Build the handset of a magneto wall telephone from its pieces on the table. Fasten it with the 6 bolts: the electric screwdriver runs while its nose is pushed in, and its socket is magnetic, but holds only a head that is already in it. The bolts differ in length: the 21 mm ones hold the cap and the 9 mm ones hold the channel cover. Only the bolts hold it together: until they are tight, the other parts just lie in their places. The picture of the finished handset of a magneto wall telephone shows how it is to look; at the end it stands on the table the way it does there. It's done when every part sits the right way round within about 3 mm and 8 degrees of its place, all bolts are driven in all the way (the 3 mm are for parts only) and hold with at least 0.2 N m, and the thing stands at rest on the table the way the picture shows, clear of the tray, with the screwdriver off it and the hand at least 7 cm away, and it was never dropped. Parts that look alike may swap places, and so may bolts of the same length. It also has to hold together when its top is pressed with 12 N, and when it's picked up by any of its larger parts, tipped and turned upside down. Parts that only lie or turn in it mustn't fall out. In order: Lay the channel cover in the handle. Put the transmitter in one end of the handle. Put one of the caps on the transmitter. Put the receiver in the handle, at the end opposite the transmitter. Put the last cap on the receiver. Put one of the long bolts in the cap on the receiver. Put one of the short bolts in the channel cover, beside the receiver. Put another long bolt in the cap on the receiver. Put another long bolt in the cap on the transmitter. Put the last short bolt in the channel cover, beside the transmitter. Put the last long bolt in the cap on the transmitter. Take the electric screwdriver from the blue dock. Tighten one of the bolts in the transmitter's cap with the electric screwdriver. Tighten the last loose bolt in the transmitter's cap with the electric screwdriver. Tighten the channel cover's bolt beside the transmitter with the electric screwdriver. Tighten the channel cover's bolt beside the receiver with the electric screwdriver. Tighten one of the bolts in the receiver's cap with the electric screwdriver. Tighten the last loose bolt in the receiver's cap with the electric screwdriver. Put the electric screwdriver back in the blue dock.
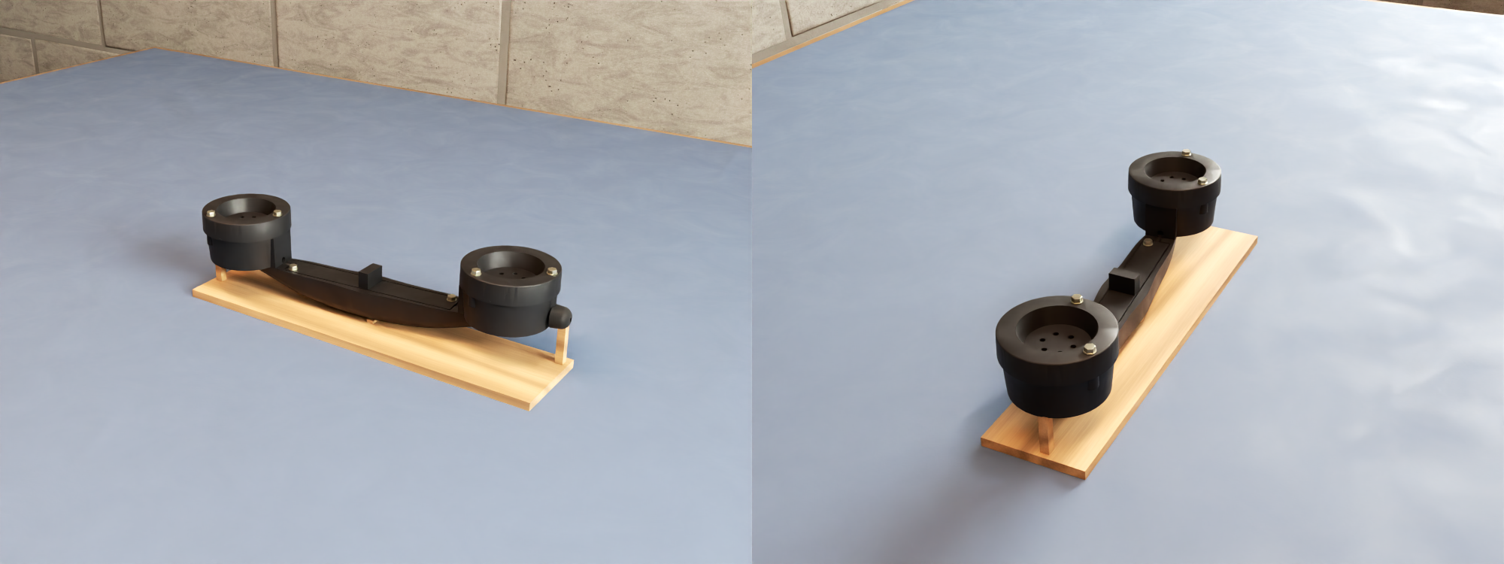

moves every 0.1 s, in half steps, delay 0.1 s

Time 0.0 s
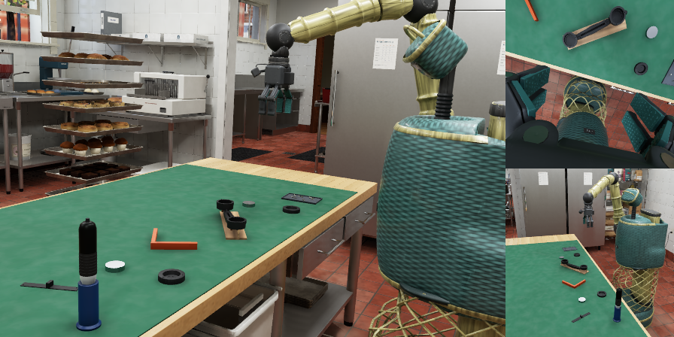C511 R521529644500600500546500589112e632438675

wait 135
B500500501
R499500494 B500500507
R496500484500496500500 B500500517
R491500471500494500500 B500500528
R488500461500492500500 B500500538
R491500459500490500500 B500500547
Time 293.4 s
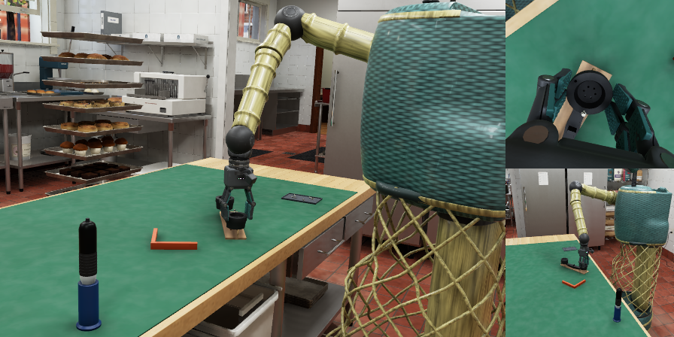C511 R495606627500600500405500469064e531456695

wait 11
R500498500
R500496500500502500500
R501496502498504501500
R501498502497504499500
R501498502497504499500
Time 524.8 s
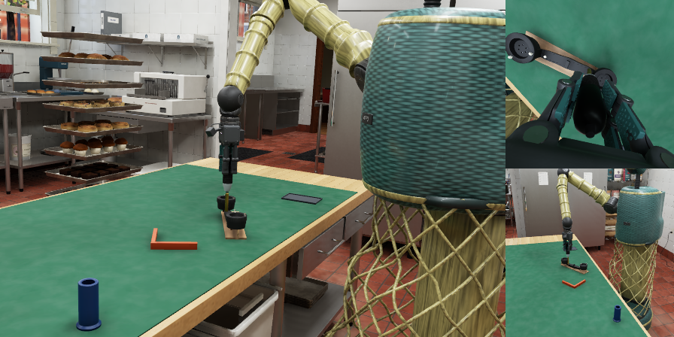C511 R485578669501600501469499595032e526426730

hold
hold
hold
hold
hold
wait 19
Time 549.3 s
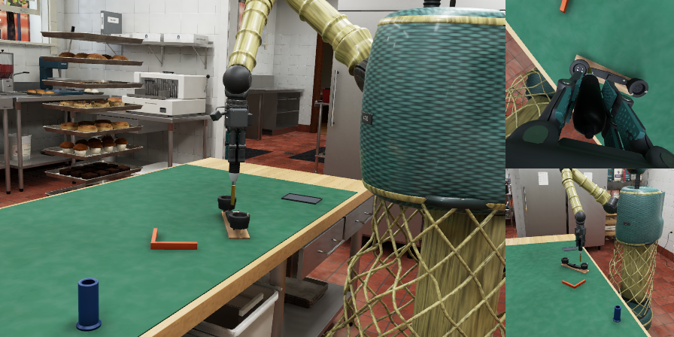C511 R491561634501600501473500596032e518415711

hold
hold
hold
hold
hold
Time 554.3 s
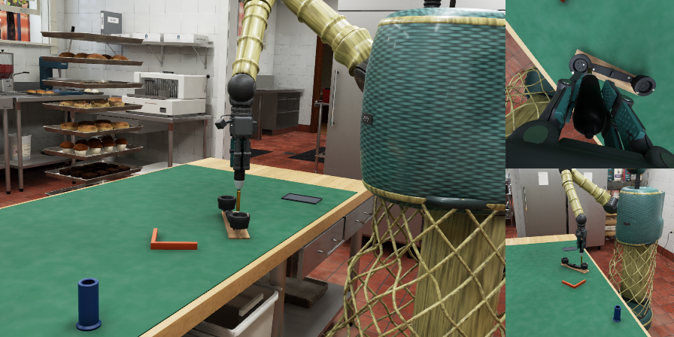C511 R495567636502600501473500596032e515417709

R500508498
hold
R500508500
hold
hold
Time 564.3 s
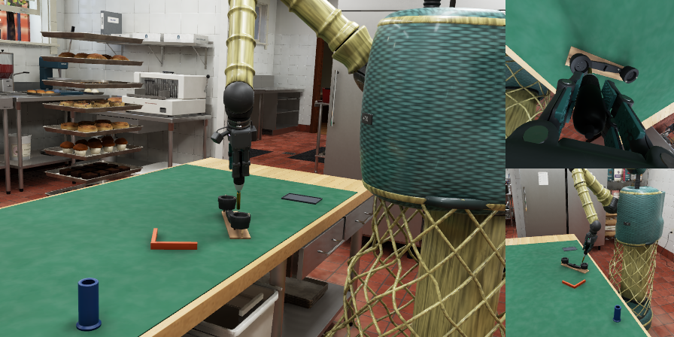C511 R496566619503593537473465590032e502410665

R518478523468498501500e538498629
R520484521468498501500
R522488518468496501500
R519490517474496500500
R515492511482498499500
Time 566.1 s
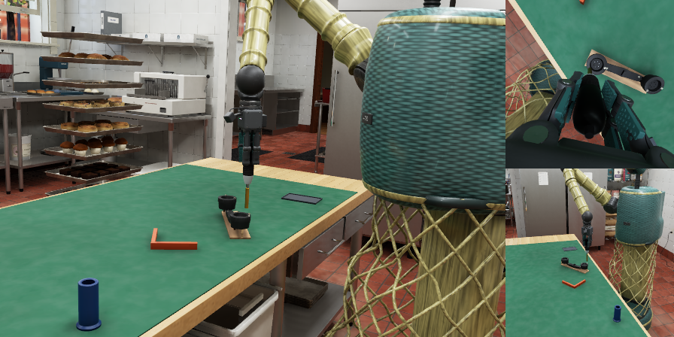C511 R502561626502600501470500595032e515413703

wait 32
R502498500
R504500502
R504502502
R506504504
R506504504
R506506504
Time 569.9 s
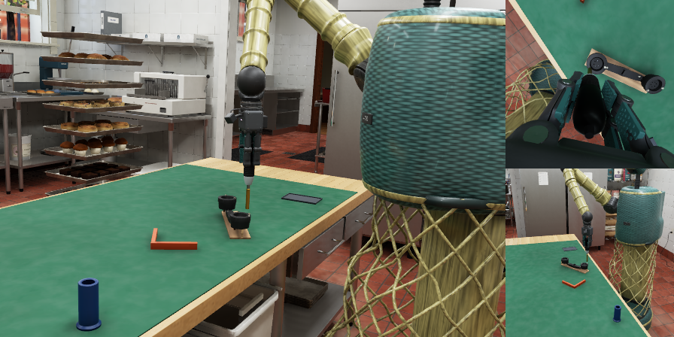C511 R503562626502600501470500595032e515413703

R506506504
R506506502e498508504
R504508502
R502508502
R502506500
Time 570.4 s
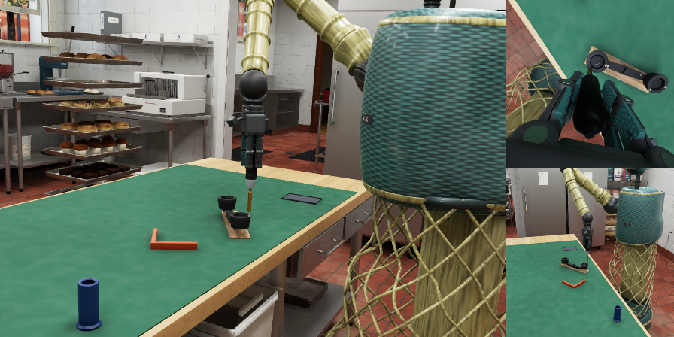C511 R504565627502600501470500595032e514415703

R502506498
R500504498
R500506500
R500506500
R502510500
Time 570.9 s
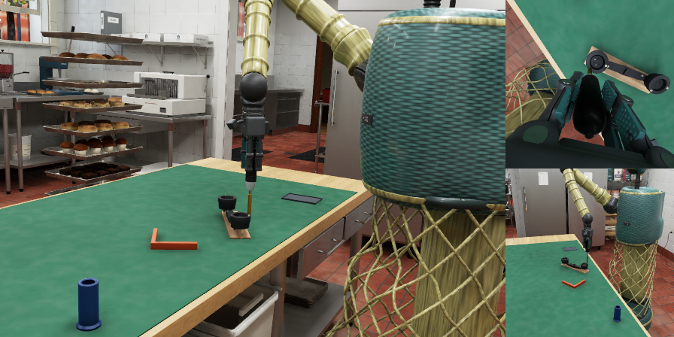C511 R504566627502600501470500595032e512415702

R500512500
R500510500
R500510500
hold
hold
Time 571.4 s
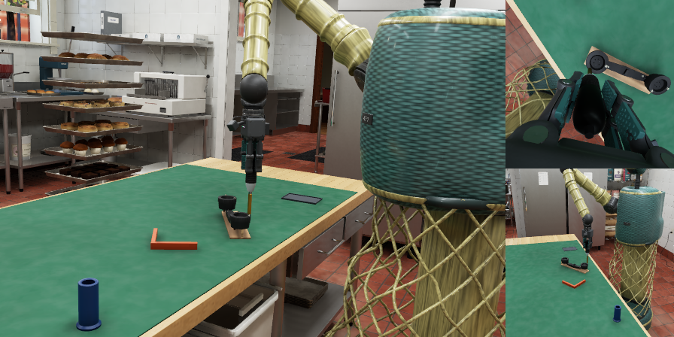C511 R505567627502600502470499595032e512416701

hold
hold
R500510502
hold
hold
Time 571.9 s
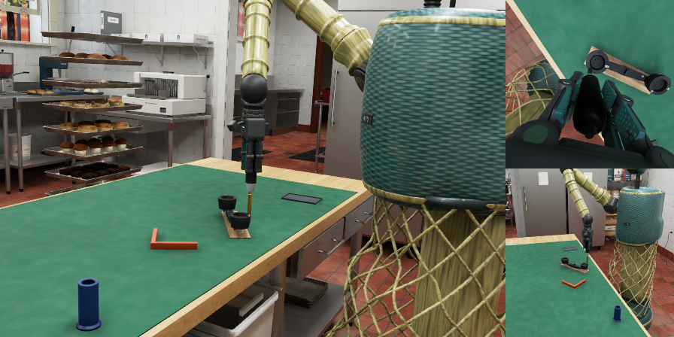C511 R505567627502600501469499595032e512416701

R500510500
hold
hold
R500510500
hold
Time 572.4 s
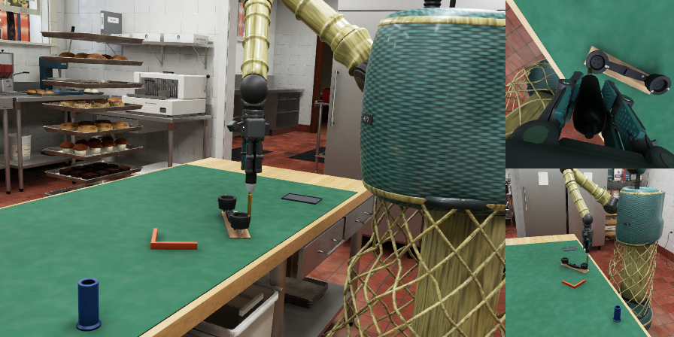C511 R505567627502600502469499595032e511416701

hold
hold
R500510502
hold
hold
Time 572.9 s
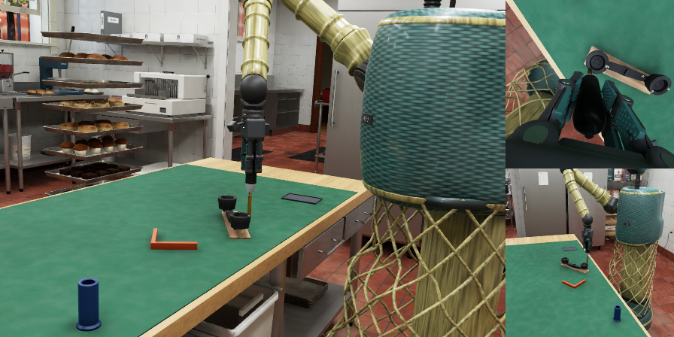C511 R505568627502600501469499595032e511416701

R498510500
hold
hold
hold
hold
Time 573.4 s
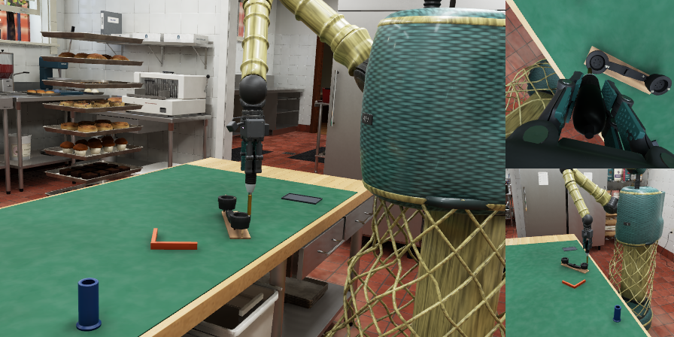C511 R504568627503600501470499595032e511416701

R500510500
hold
R500510502
hold
R500510502
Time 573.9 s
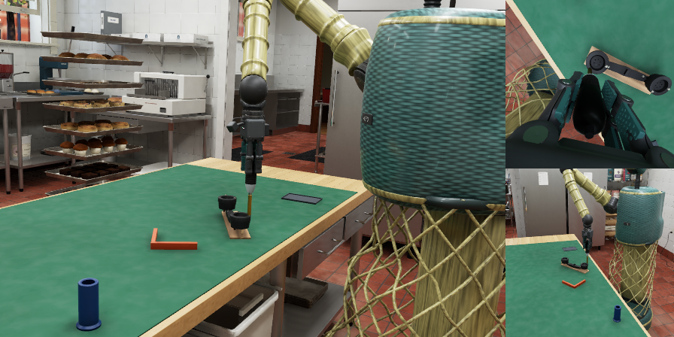C511 R504568627502600501469499595032e511416701

hold
R500512500
hold
hold
hold
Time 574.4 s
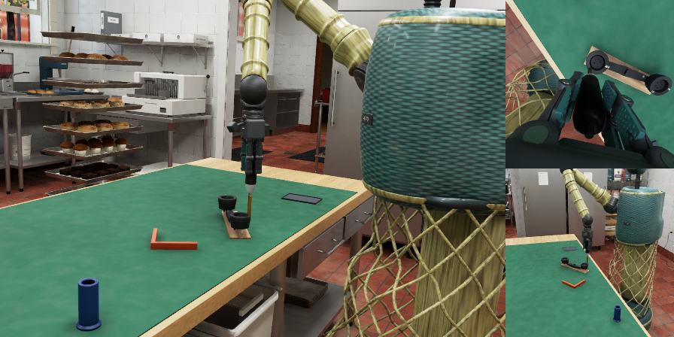C511 R505568627502600501470499595032e511416700

R500510502
hold
hold
R500510500
hold
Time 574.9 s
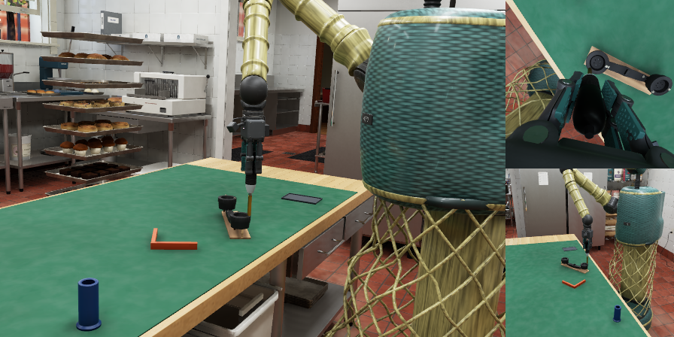C511 R505568627502600501470500595032e511416700

hold
R500510500
hold
hold
hold
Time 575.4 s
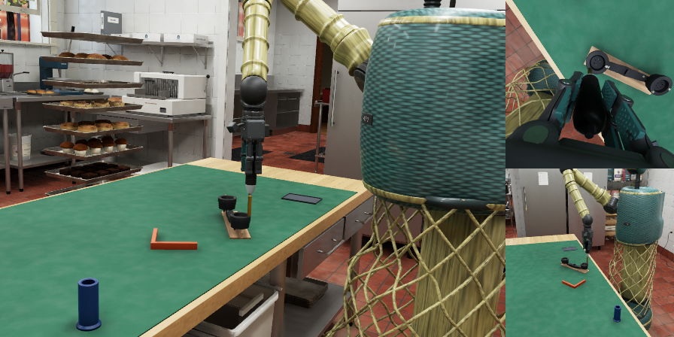C511 R505568627502600501470499595032e511416700

hold
R500510500
hold
hold
hold
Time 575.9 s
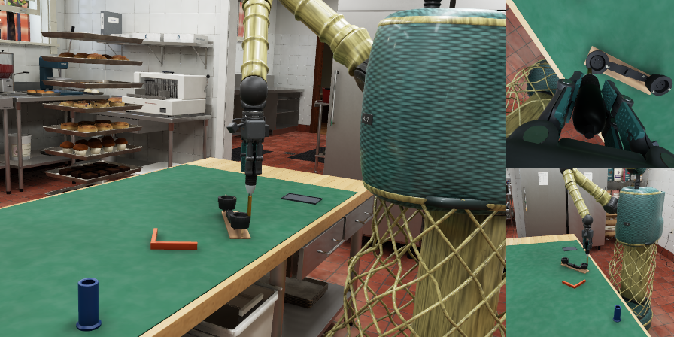C511 R505569627502600502470499595032e510416700

hold
hold
hold
hold
hold
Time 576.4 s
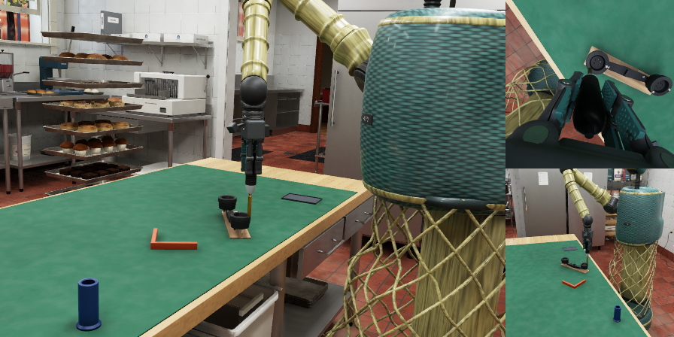C511 R505569627502600502470499595032e510416700

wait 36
R498508500
R498508496502500498500
R497506492504500498500
R497504490506500498500
R495502488508500495500
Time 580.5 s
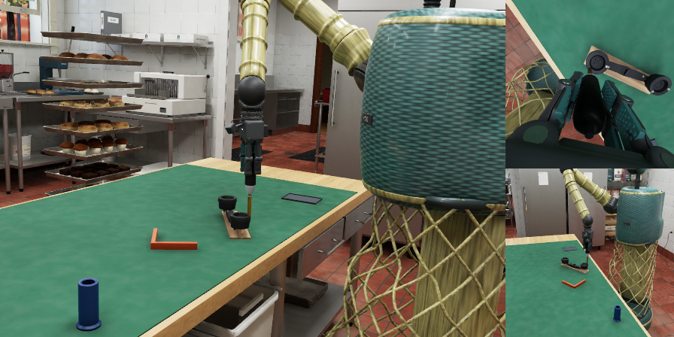C511 R504568626504600505469497595032e509416696

R495500488508500495500
R493502487512500495500
R490504481513502493500
R486506475519502490500e463512433
R483506467525500488500
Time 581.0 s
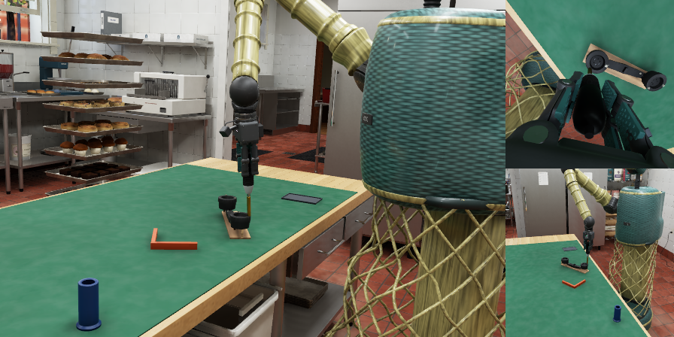C511 R501568621511598518470487594032e502416683

R481510463527500486500
R481510463527498488500
R484504469521498492500
R488496475514498497500e486512453
R495486488504498500500
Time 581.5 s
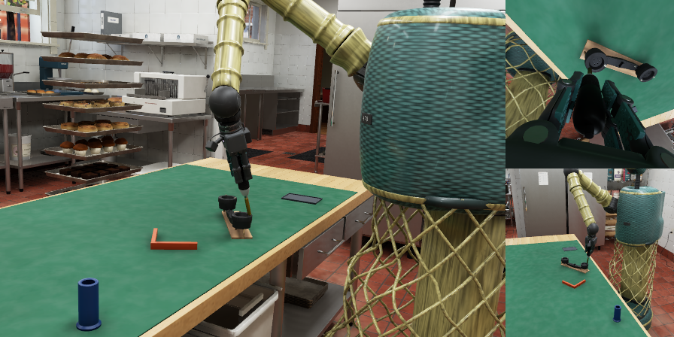C511 R496570612522590538467470589032e493421662

R502476498496500502500
R502476502492502503500
R504480502492500503500
R502488502
hold
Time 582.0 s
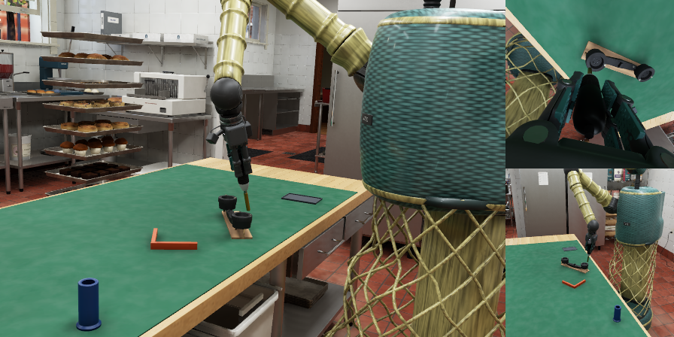C511 R497565612520592534467474591032e497418667

hold
hold
hold
hold
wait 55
R500496494
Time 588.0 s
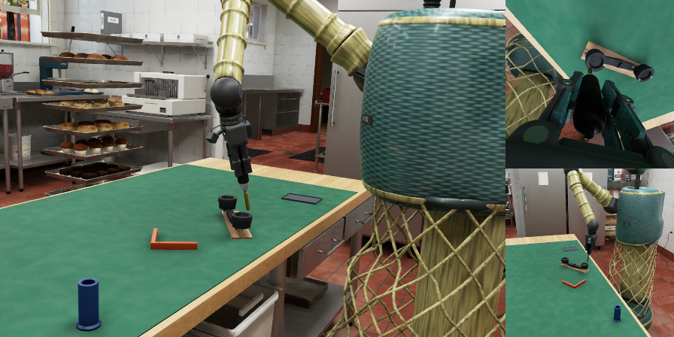C511 R497565612520592534467474591032e497418667

R493492483498496502500
R483486467498490502500
R474478444496484502500e494500472
R466474422494480502500
R459474411494476502500
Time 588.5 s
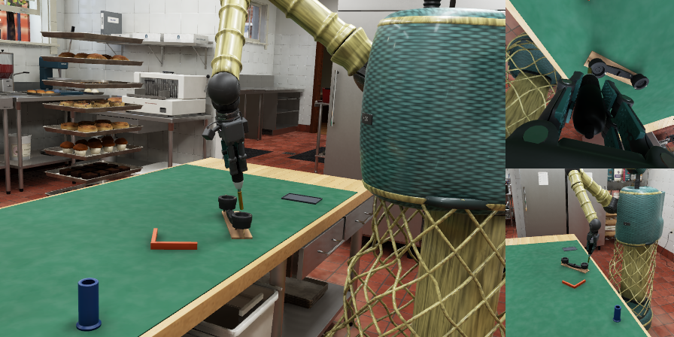C511 R491561601514593533457476587032e496417660

R457476409492476503500e490508455
R455478409492476503500
R455480411492476503500e489514459
R457484411492474503500
R457486409490474503500e487520457
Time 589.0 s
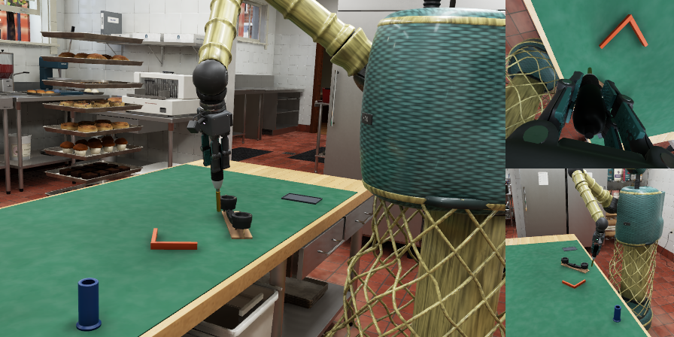C511 R479556576505595529438480576032e493421647

R454486405490476503500
R453486407492476501500e484526453
R453486407492474501500
R455488407490474501500e486530455
R457492407490474501500
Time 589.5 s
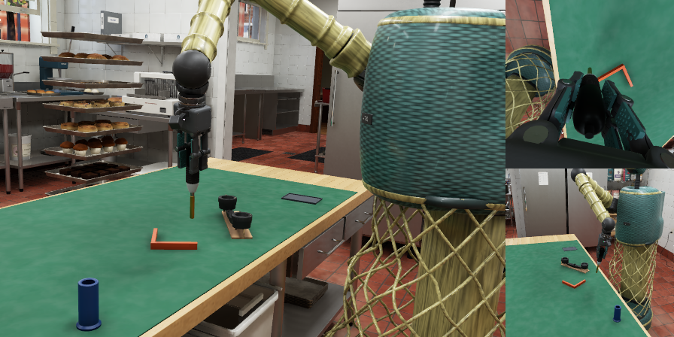C511 R466552550499598522422486561032e489428634

R454494405492474501500e484540451
R454496405492476501500
R457498407492476501500
R459496409492474499500e488544451
R461496409492474499500
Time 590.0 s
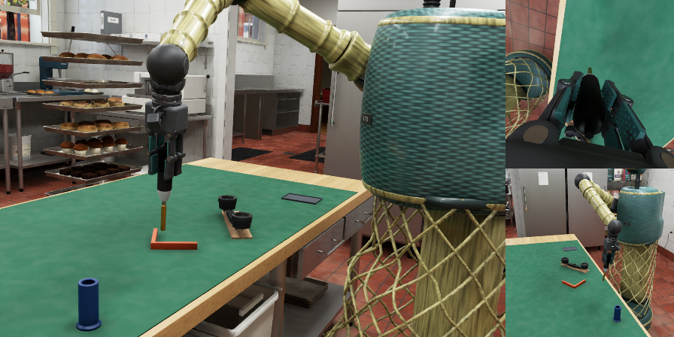C511 R454552524496599515409491541032e485440619

R459498409490474499500
R457502407490474499500e494556444
R454502405492474499500
R453506407492474499500
R452508405492474499500e506572425
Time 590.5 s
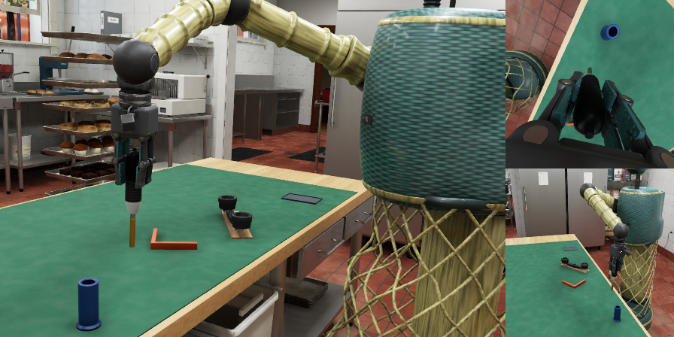C511 R442552498497600506402496518032e484456601

R453510409494474496500
R455512411494476496500
R462510419494478498500
R475508440494484500500
R485502463496490500500
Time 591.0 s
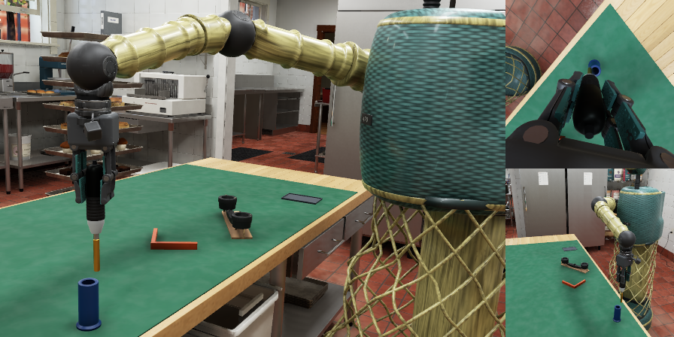C511 R432555476501600501400501497032e490476579

R491498487
R496498498
hold
hold
hold
hold
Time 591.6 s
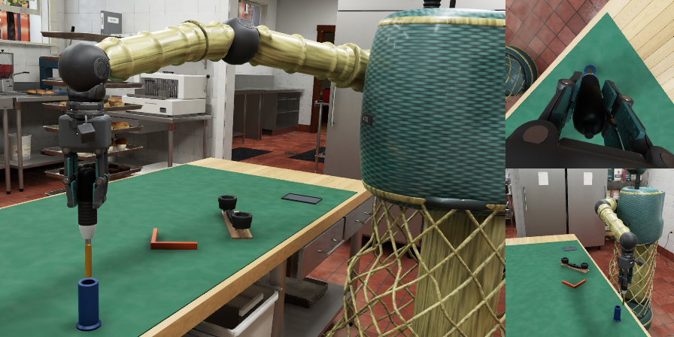C511 R430556474501600500400501495032e492479576

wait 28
R500498502
R499502508
R495506516502500502500
R492510525
R494518525502500500500e486506521
R496526520502500500500
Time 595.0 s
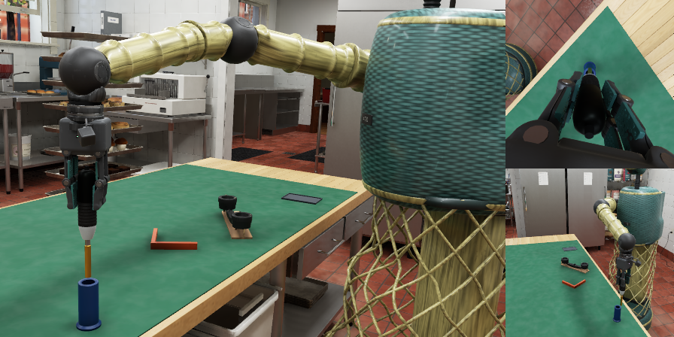C511 R429558478500600501400500495032e489478580

R497534512502500500500
R498542506
R502546502
R502550500
R502550502
